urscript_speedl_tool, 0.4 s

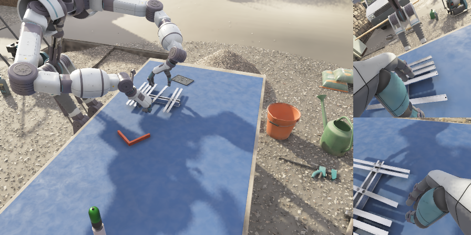R -187 888 1314, -18 83 53, 88 38 -28, 12, tips 21 42 153, 34 74 155, 9 74 155. L -91 877 1574, 2 100 5, 100 -2 -8, 88, tips 22 -4 153, 34 -112 155, 9 -112 154. Base. Camera 968, 1 59 81, 100 -2 0

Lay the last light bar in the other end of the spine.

speedl(in_tool([0.010, 0.009, 0.037, 0.00, 0.00, 0.00]), a=5) # right
rq_move(227) # right
set_thumb([0.000, 0.000, 0.000]) # right
set_index([0.000, 0.000, 0.000]) # right
set_middle([0.000, 0.000, 0.000]) # right
speedl(in_tool([0.031, 0.004, 0.010, -0.16, 0.16, -0.83]), a=5) # left
rq_move(137) # left
set_thumb([0.000, -0.032, 0.000]) # left
set_index([0.000, 0.035, -0.001]) # left
set_middle([0.000, 0.033, 0.000]) # left
set_base([0.000, 0.000, 0.000])
